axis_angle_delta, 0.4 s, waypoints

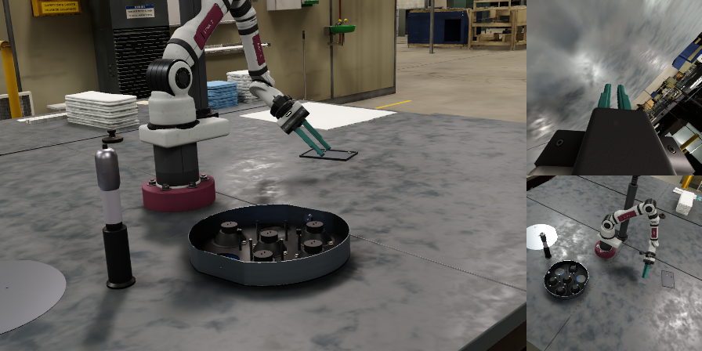R 112 378 71, 74 18 -64, 44 60 67, 11. Camera 1169 -741 435, -73 63 -27, 66 75 -5

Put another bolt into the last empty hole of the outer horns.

position: -5.9 5.0 -0.2; rotation: -0.47 -0.32 0.82 32.0
